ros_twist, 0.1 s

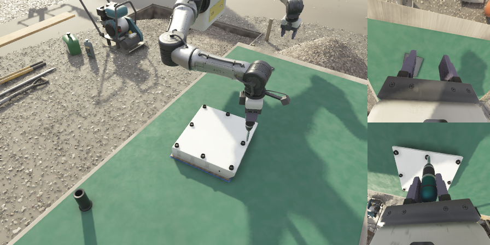R 485 -619 255, 5 10 -99, 29 -95 -8, 31. L 465 233 189, 5 21 -98, 99 -15 2, 52. Base. Camera 582 -1326 878, -33 63 -70, 89 46 -1

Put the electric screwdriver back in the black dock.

right_twist: {linear: {x: 0.014, y: 0.173, z: 0.003}, angular: {x: 0.13, y: -0.03, z: 0.44}}
right_gripper: {position: 0.000}
left_twist: {linear: {x: 0.008, y: -0.066, z: 0.003}, angular: {x: 0.27, y: -0.07, z: -0.67}}
left_gripper: {position: 0.055}
cmd_vel: {linear: {x: 0.000, y: 0.000}, angular: {z: 0.00}}
